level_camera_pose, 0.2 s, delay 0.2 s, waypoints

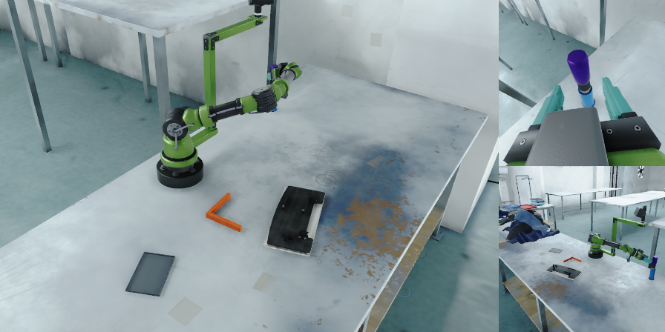R 146 814 1887, -19 47 86, 97 -1 22, 66. Camera 1005, 2 56 83, 100 -3 0
R537704722481547586597499522066

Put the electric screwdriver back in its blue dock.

done
